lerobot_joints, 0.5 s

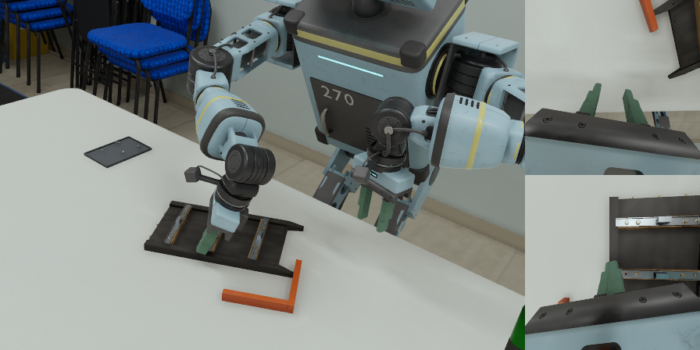R joints 115 -2 -101 62 -111 88 -64, 614 -22 791, 24 -30 -92, -76 -65 1, 0. L joints 125 56 -95 129 91 -88 59, 403 225 878, -1 0 -100, -24 -97 0, 40. Torso joints 355. Base. Camera 1243 572 1461, -70 -51 -50, -63 77 8
{"right_j1.pos": 115.0, "right_j2.pos": -1.6, "right_j3.pos": -100.7, "right_j4.pos": 61.5, "right_j5.pos": -110.7, "right_j6.pos": 87.8, "right_j7.pos": -64.4, "right_grip.pos": 0, "left_j1.pos": 124.8, "left_j2.pos": 55.8, "left_j3.pos": -94.7, "left_j4.pos": 128.8, "left_j5.pos": 91.2, "left_j6.pos": -87.6, "left_j7.pos": 58.6, "left_grip.pos": 36, "t1.pos": 355.2, "forward.pos": 0.0, "left.pos": 0.0, "turn_left.pos": 0.0}

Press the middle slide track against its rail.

{"right_j1.pos": 114.6, "right_j2.pos": -2.4, "right_j3.pos": -99.7, "right_j4.pos": 62.0, "right_j5.pos": -109.3, "right_j6.pos": 87.2, "right_j7.pos": -64.1, "right_grip.pos": 0, "left_j1.pos": 124.8, "left_j2.pos": 56.3, "left_j3.pos": -94.7, "left_j4.pos": 129.0, "left_j5.pos": 91.2, "left_j6.pos": -87.6, "left_j7.pos": 58.4, "left_grip.pos": 36, "t1.pos": 355.1, "forward.pos": 0.2, "left.pos": -0.1, "turn_left.pos": 0.0}
